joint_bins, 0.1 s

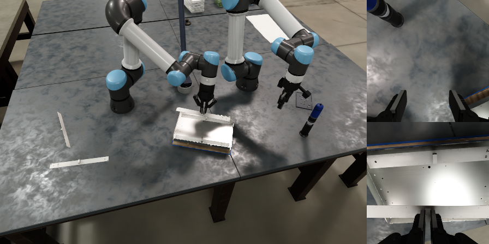R joints 48 9 112 126 108 -103, 367 5 160, 27 -17 -95, 50 87 -1, 7. L joints -14 -10 117 106 90 -159, 481 384 230, 0 0 -100, 57 -82 0, 60. Camera 1227 -321 1076, -65 16 -74, 24 97 0

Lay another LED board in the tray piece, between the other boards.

130 130 125 126 129 127 0 128 128 128 128 128 128 179
